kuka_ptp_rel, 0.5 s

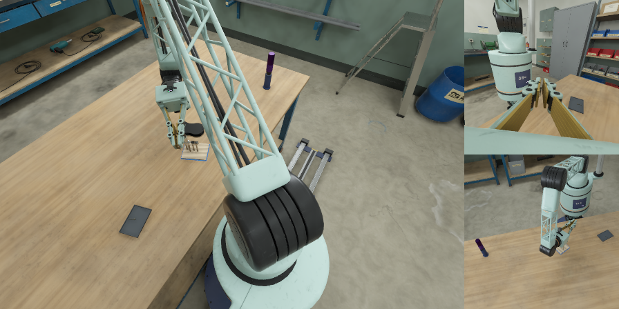R joints 32 59 105 15 94 10, 446 -152 227, -67 72 -20, 74 66 -9, 6. Torso joints 166. Base. Camera 19 149 825, 31 -49 -81, -84 -54 0

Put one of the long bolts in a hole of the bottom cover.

PTP_REL {A1 11.72, A2 3.80, A3 -2.69, A4 7.57, A5 7.00, A6 -0.40}
GRIP(0.0)
